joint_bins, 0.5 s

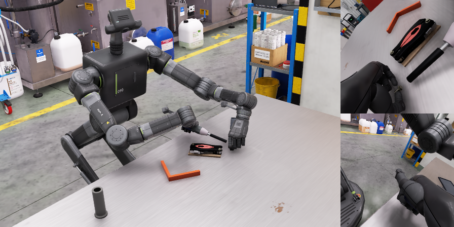R joints 65 8 -58 80 95 -89 -46, 399 77 12, -31 1 -95, -38 91 13, 0, tips 55 100 78, 21 41 78, 5 39 78, -11 37 77, -29 50 79. L joints 71 18 -38 51 74 -81 -60, 652 143 -5, 1 0 -100, -26 97 0, 6, tips 18 -32 106, 18 -62 107, 7 -43 74, -10 -41 66, -21 -39 59. Torso joints 179. Base. Camera 1614 -1186 973, -64 63 -44, 72 70 -5

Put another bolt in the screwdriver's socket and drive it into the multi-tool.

128 128 128 128 128 128 128 0 128 128 128 128 128 128 128 128 128 128 128 128 128 128 128 128 128 128 127 128 128 127 0 128 124 128 129 133 128 128 128 128 128 128 128 128 128 128 128 128 128 128
